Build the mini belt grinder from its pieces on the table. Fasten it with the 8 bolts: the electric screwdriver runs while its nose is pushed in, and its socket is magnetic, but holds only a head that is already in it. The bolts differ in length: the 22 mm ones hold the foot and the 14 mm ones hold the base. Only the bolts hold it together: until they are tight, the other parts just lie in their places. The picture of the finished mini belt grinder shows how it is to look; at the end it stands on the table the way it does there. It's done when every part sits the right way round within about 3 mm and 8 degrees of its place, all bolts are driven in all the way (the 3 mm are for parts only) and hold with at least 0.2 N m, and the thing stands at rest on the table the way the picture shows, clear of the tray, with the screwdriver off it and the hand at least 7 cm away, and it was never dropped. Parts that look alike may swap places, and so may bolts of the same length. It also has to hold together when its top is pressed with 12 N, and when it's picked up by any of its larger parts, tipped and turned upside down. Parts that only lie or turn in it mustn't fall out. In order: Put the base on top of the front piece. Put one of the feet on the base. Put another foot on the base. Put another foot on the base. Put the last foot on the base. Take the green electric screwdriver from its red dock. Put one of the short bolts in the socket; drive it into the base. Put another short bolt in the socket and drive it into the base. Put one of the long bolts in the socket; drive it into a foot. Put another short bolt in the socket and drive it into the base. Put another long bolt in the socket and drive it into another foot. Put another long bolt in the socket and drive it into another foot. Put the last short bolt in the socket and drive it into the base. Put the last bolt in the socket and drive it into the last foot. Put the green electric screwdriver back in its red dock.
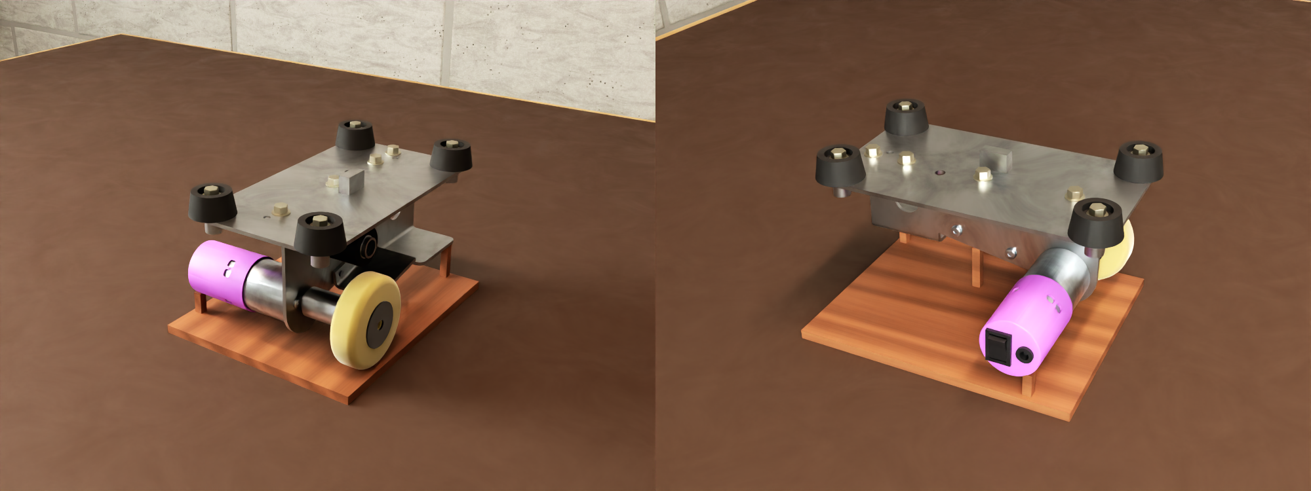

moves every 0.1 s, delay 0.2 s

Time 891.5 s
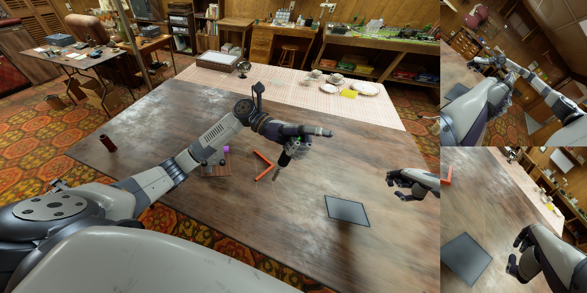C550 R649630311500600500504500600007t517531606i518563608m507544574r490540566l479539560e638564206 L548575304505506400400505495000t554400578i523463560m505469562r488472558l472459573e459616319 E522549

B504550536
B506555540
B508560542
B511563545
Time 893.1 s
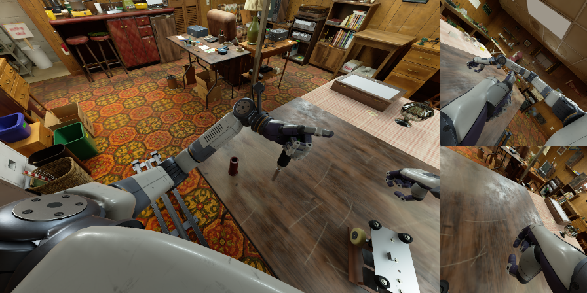C550 R649630311500600500504500600007t517531606i518563608m507544574r490540566l479539560e638564203 L548575304505506400400505495000t554400578i523463560m505469562r488472558l472459573e461616317 E522549

B521530527
B518524522
B514518517
B510512512
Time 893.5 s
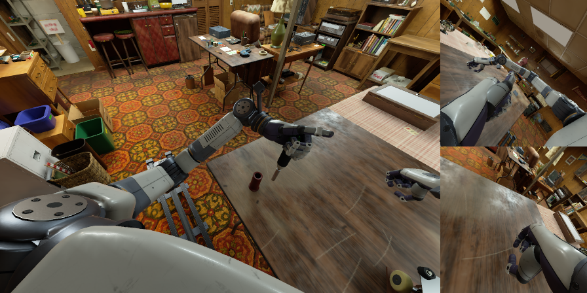C550 R649630311500600499504501600007t517531606i518563608m507544574r490540566l479539560e638564204 L548575304505506400400505495000t554400578i523463560m505469562r488472558l472459573e459616318 E522549

B506507507
hold
hold
hold
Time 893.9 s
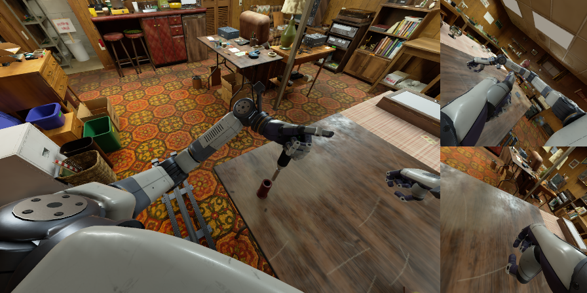C550 R649630311500600500504500600007t517531606i518563608m507544574r490540566l479539560e637564207 L548575304505506400400505495000t554400578i523463560m505469562r488472558l472459573e458616319 E522549

hold
hold
hold
hold
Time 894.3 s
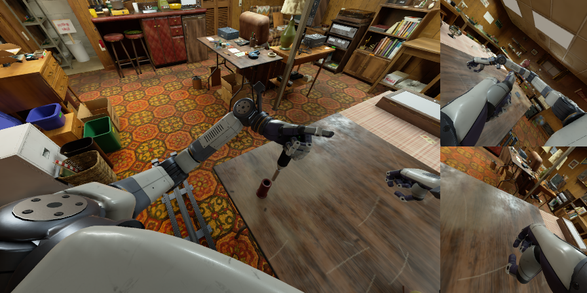C550 R649630311500600500504500600007t517531606i518563608m507544574r490540566l479539560e637564208 L548575304505506400400505495000t554400578i523463560m505469562r488472558l472459573e457616320 E522549

hold
hold
hold
hold
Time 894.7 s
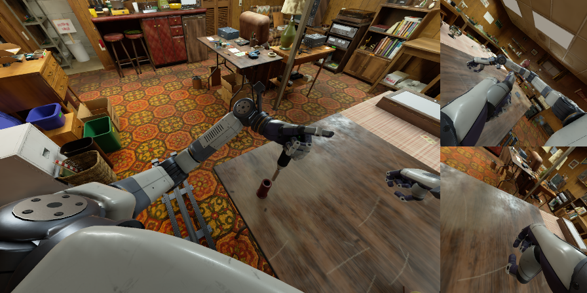C550 R649630311500600500504500600007t517531606i518563608m507544574r490540566l479539560e637564208 L548575304505506400400505495000t554400578i523463560m505469562r488472558l472459573e457616319 E522549

hold
E496501
E478505
E449512
E421518
E406521
E413520
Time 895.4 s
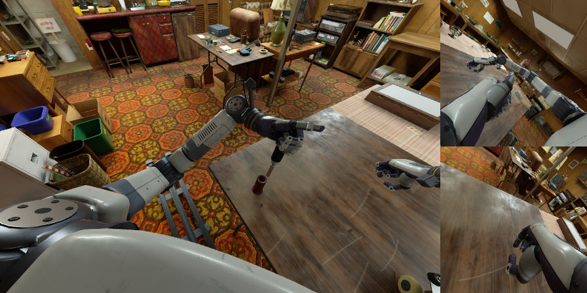C551 R642630323500600500496500600007t517531606i518563608m507544574r490540566l479539560e639563219 L542575308513506401401505487000t554400578i523463560m505469562r488472558l472459573e450616316 E517550

E439514
hold
hold
hold
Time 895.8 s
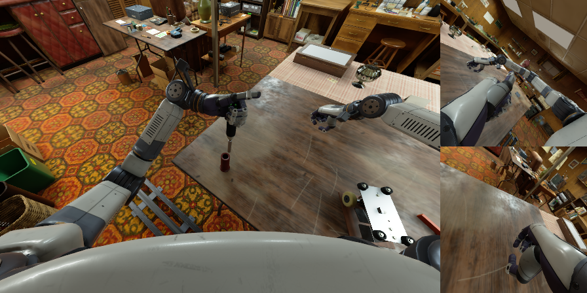C556 R601628370500600500460500592007t517531606i518563608m507544574r490540566l479539560e635562271 L513574320548506412412505452000t554400578i523463560m505469562r488472558l472459573e425615294 E496555

hold
hold
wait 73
L498502501
L494507504501500501500
